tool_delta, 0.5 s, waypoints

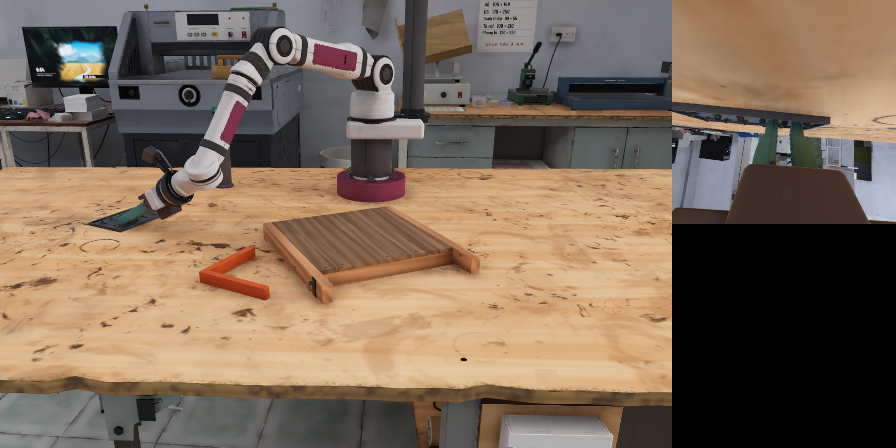R -436 367 1107, -78 50 38, -44 0 -90, 12. Camera 384, 0 33 94, 100 1 0

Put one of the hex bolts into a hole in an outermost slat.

R503500502501500501497
